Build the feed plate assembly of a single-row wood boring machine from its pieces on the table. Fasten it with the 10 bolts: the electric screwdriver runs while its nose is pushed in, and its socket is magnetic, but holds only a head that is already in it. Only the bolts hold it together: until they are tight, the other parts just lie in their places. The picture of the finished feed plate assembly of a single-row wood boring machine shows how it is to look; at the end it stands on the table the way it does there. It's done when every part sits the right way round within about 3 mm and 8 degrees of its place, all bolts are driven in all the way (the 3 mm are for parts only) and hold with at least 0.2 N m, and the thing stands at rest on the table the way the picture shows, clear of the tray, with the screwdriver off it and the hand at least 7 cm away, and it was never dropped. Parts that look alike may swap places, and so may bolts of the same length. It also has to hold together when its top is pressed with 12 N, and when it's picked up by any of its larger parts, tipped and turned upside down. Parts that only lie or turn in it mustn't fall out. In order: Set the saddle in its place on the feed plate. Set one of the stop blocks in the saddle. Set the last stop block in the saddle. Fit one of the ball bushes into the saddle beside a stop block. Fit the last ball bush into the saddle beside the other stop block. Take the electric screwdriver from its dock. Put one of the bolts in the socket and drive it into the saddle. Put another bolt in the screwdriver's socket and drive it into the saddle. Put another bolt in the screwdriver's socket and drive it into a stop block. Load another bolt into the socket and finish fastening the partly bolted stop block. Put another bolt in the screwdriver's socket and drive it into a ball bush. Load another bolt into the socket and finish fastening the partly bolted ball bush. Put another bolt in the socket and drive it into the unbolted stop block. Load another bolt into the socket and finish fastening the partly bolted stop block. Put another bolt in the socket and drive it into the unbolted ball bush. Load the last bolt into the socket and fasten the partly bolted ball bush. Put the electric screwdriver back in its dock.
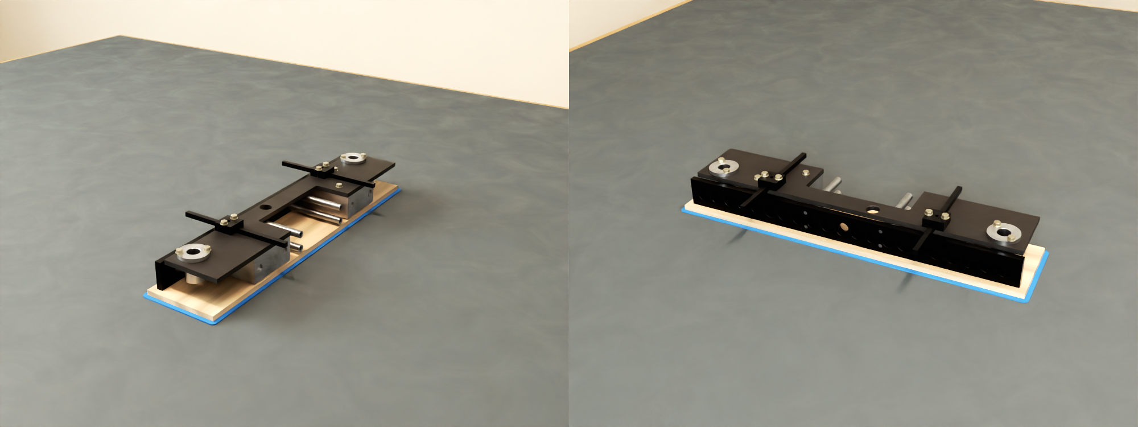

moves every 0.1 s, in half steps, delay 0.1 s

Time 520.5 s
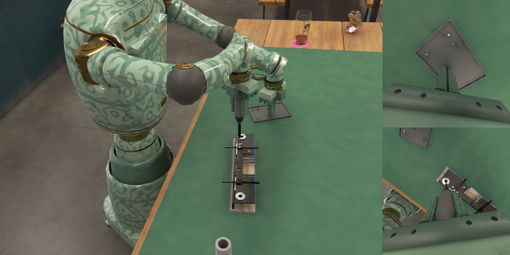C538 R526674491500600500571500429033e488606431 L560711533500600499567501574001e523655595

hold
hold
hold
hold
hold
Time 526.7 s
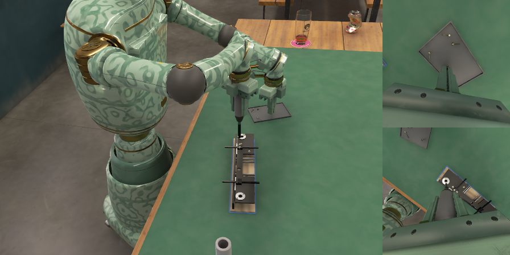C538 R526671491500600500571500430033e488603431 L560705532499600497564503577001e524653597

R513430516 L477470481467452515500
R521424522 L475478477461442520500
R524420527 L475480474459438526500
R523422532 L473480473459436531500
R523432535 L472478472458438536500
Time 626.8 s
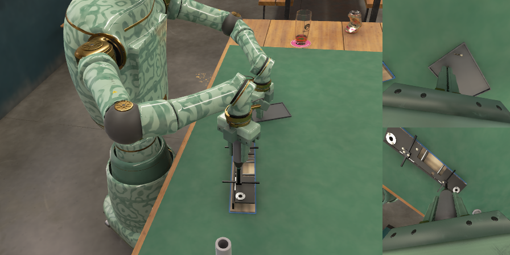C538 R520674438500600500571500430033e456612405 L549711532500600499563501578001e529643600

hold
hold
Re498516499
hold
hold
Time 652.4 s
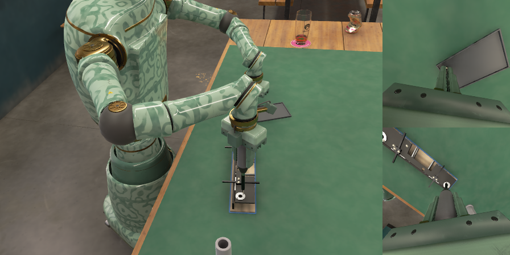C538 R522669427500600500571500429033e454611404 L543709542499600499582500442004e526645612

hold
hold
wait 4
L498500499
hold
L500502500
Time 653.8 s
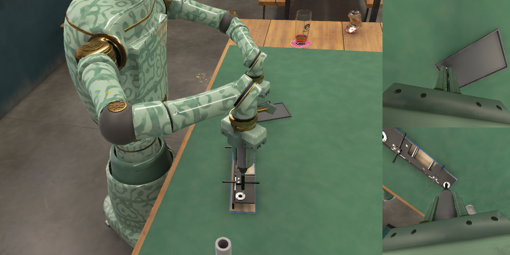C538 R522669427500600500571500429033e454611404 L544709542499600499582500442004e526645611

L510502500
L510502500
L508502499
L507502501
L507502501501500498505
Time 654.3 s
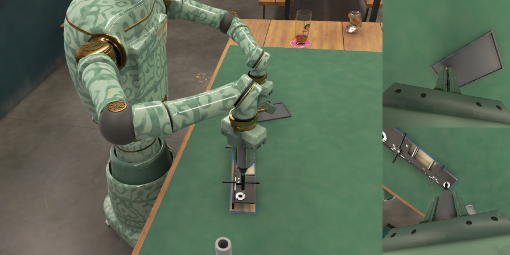C538 R522669427500600500571500429033e454611404 L547709541499600499582500442004e526645610

hold
hold
hold
hold
L499494502
L499492502
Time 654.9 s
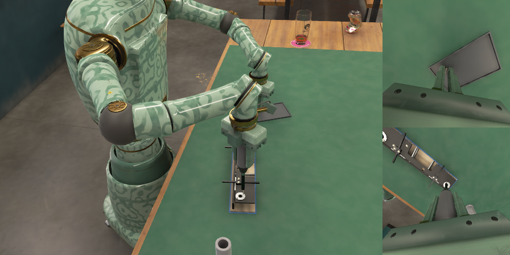C538 R522669427500600500571500429033e454611404 L548709542500600500582500442009e526645610

L498490499
L495488496499498502503
L494490492499500502503
L494494492500500500496
hold
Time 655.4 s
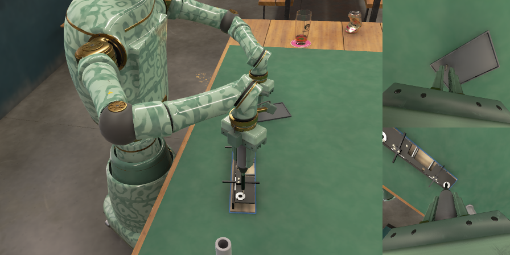C538 R522669427500600500571500429033e454611404 L547707540499600500582501442010e527644610

hold
hold
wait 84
R500500500
R498504499
R497504500
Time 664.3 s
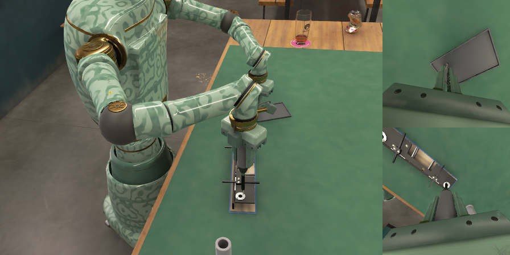C538 R522670427500600500571500429033e454611404 L547707540499600500582501443006e527644609

R499504502
R500502500
R503500500
R502500501
R499498504
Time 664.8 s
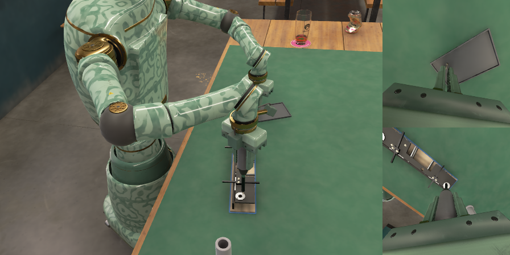C538 R522671427500600500571500430033e454612404 L547707540499600500582501443006e527644609

R496496505
R495496503
R496498499
R495498496
R498498496
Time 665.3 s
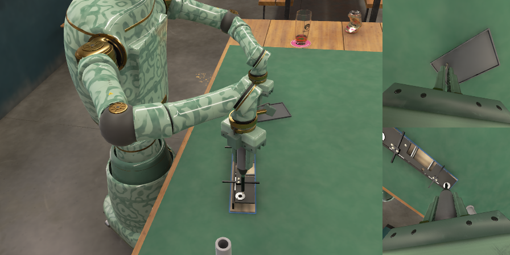C538 R522671427500600500571500430033e453612404 L547707540499600500582501443006e527644609

R503496497
R503496500
R503496503
R500498503
R495498503
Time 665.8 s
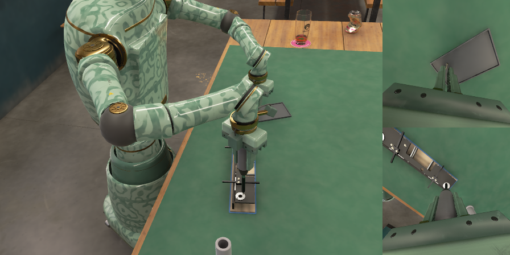C538 R522671427500600500571500429033e454612404 L547707540499600500582501443006e527644609

hold
hold
R500498500
R500500500
R500502500
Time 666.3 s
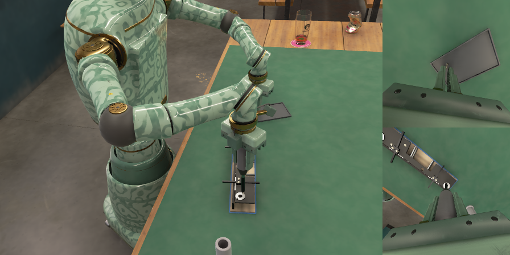C538 R522671427500600500571500429033e454612404 L547707540499600500582501443006e527644609

R499502502
R499504502
R497504500
R498504499
R497504500
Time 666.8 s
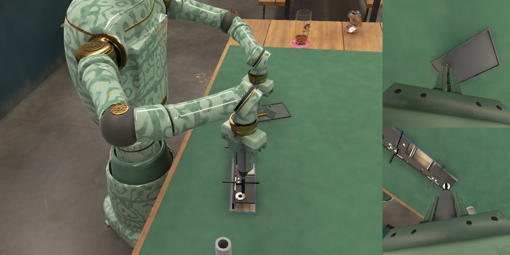C538 R522673427500600500571500430033e454613404 L547707540499600500582501443006e527644609

R499506502
R500508500
R498510499
R500496500
R499494502
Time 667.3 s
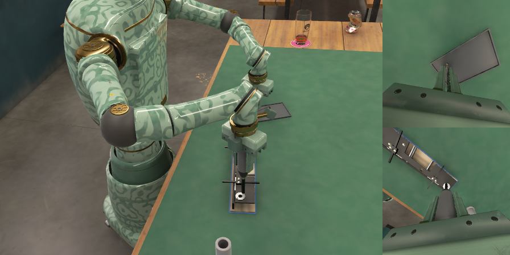C538 R522673427500600500571500430033e454613404 L547707540499600500582501443006e527644609

hold
R497500500
hold
hold
hold
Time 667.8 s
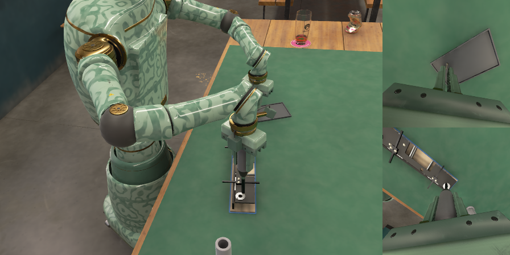C538 R522673427500600500571499429033e454613404 L547707540499600500582501443006e527644609

hold
hold
R499504502
hold
R498504499
R498504499
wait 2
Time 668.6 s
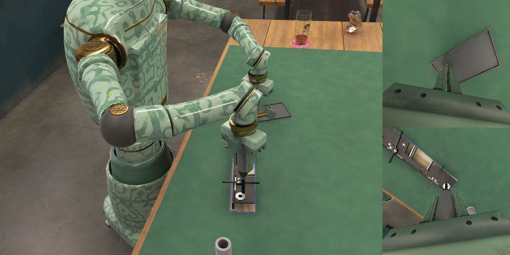C538 R522673427500600500571500429033e454613404 L547707540499600500582501443006e527644609

hold
R499506502
hold
R499506502
hold
R498506499 L500500500
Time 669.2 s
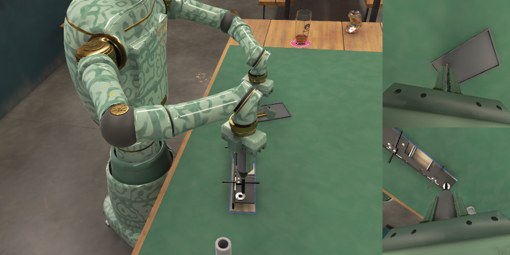C538 R522673427500600499571499430033e454613404 L547707540499600500582501443006e527644609

R498508499 L498504499500502500500
L497506497500504500500
L498508499
L500510500
R499506502 L498510499
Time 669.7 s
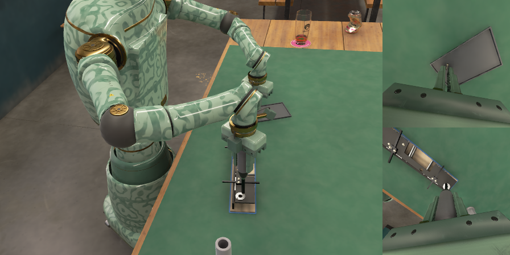C538 R522674427500600500571500430033e454613404 L546709540499600500581500441006e526645609

L498508499
R499508502 L500506500
L500504500
L500504500
hold
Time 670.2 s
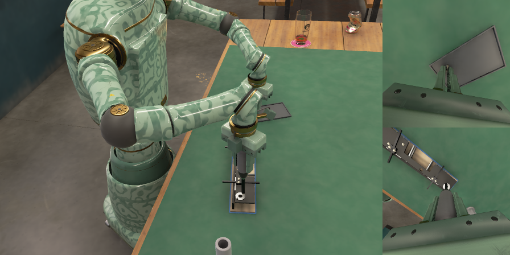C538 R522674427500600499571499430033e454613404 L546711540499600500581500441006e526646609

L500500500
hold
hold
R498506499
hold
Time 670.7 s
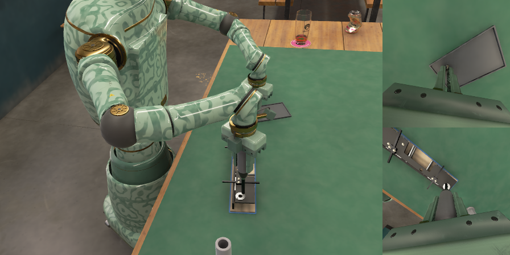C538 R522674427500600500571499430033e454613404 L546711540499600500581500441006e526646609

hold
hold
R499508502
hold
L500500500500500500493
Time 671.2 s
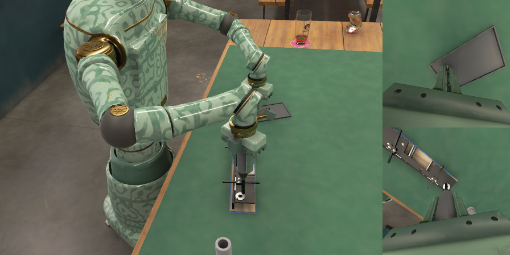C538 R522674427501600500571499430033e454613404 L546711540499600500581500441006e526646609

hold
hold
hold
R498508499
hold
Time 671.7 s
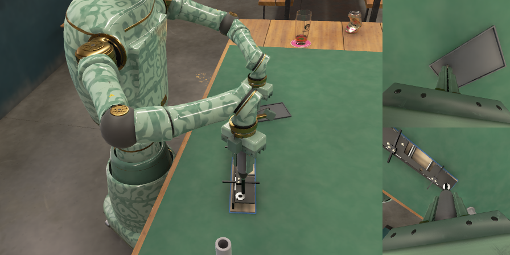C538 R522674427501600500571499430033e454613404 L546711540499600500581500441001e526646609

hold
hold
R499508502
hold
hold
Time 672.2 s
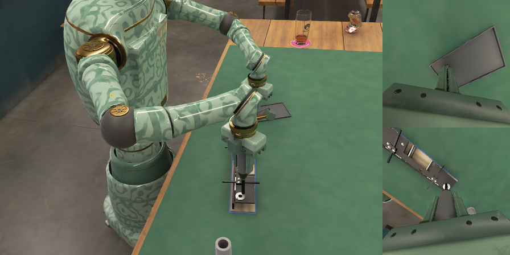C538 R522675427501600499571499430033e454614404 L546711540499600500581500441001e526646609

hold
hold
hold
hold
R498508499
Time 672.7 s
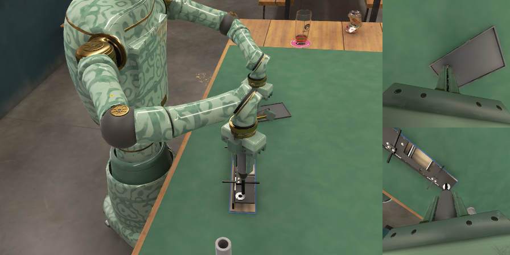C538 R522675427501600500571499430033e454614404 L546711540499600500581500441001e526646609

hold
hold
hold
hold
hold
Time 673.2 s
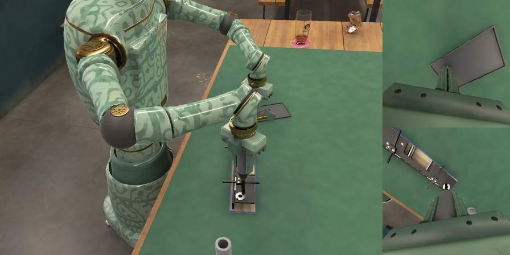C538 R522675427501600500571500429033e454614404 L546711540499600500581500441001e526646609

R499508502
hold
hold
hold
hold
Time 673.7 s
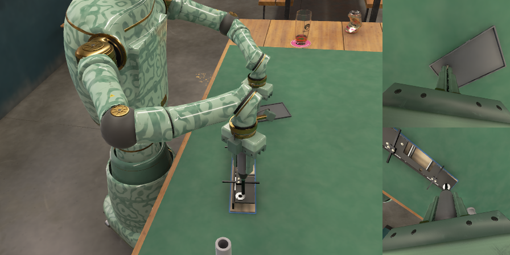C538 R522675427501600499571499430033e454614404 L546711540499600500581500441001e526646609

R498508499
hold
hold
hold
hold
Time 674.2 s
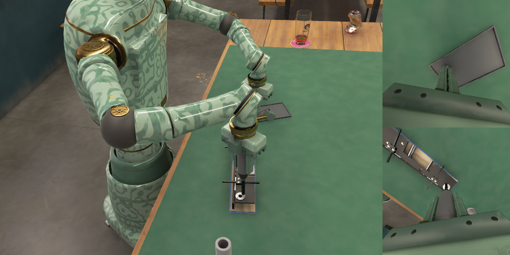C538 R522675427500600500571500430033e454614404 L546711540499600500581500441001e526646609

Re499518502
hold
hold
hold
R499508502
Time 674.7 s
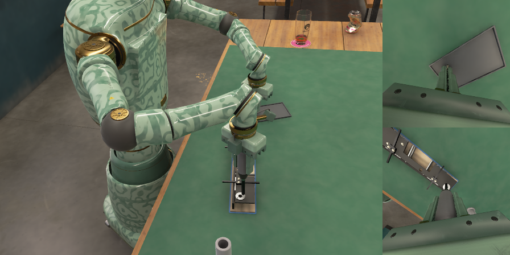C538 R522675427500600500571500430033e453616404 L546711540499600500581500441001e526646609

hold
hold
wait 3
R498506499 L500496500
R498498499 L500488500
R499488502 L500476500498502499500
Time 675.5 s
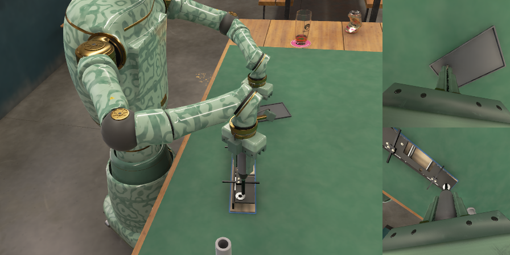C538 R522675427500600500571500430033e454615404 L546709540499600500581500441001e526645609

R499474504 L498464496495508496500
R500456513 L496458489490518490500
R505448532 L494462479481536479500
R508454553 L493470471473550470500
R512460574 L492476465469558462500
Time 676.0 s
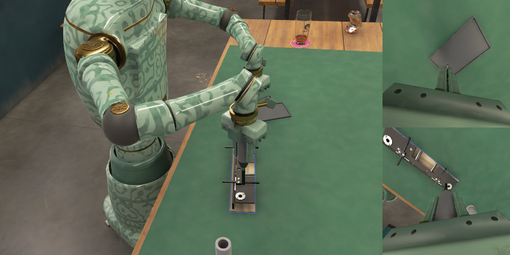C538 R523665434500600500571500429033e457611405 L545700535512598484561480424001e525645615

R513464588 L489478463470562455500
R512464593 L488476461471562448500
R512464595 L488476461473560442500
R513466591 L488474461478556438500
R515466592 L488474461480552432500
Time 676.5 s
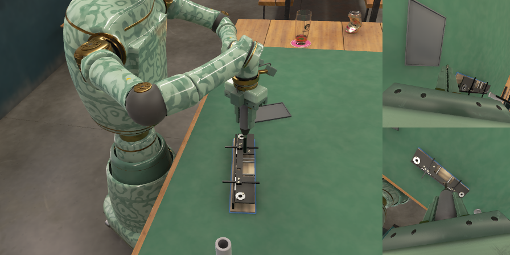C538 R527656459500600499571499429033e471604414 L542693525537576447492446416001e516651626

R515466592 L486472463484546428500
R514464594 L485470465487540425500
R514464594 L482470465488534420500
R514466594 L481472466490530420500
R514468594 L481472469492522421500
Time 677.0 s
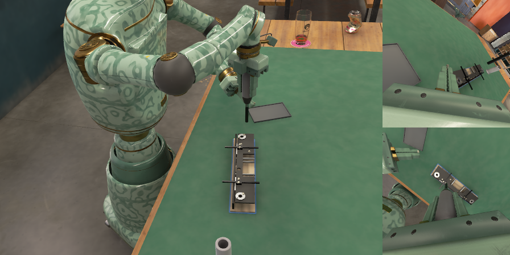C538 R531647485500600499571500429033e486595430 L539685515554535423430468436001e507660629

R515470589 L483474473494516428500
R514480578 L487482481495510447500
R511490569 L490490487497506466500
R511502556 L497496495497502485500
R512508546
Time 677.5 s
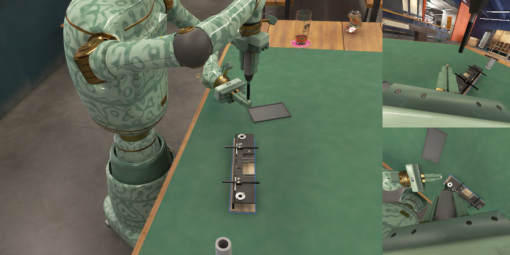C538 R535643506500600499571500429033e494590447 L536681510556507418417499444001e501667627

R509506530 L498500499500500500500
R506502518
R501500508
hold
hold
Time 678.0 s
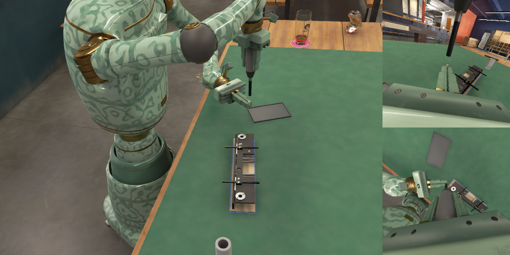C538 R537644511500600500571500429033e496591451 L536681510556507418417499444001e501667627

hold
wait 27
R497506497
R494518495
R495520496
R497514497
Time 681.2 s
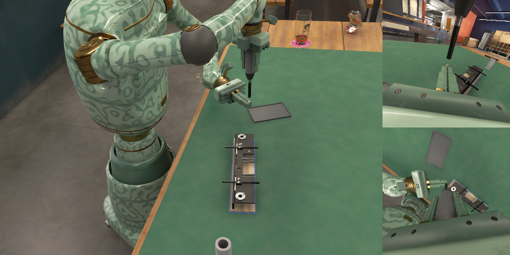C538 R536647510500600500571500430033e496593450 L536681510556507418417499444001e501667627

R498508499
R500504500
R499502502
R497502500
R498504499
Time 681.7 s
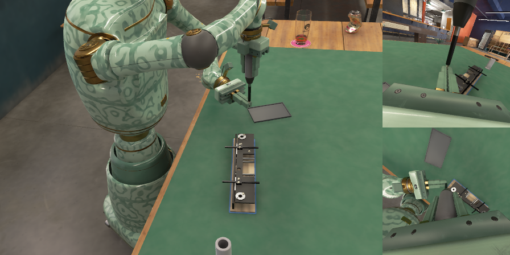C538 R536650510500600500571500430033e497594450 L536681510556507418417499444001e501667627

R500508500
R499510502 L500496500
R497510500
R497510500
hold
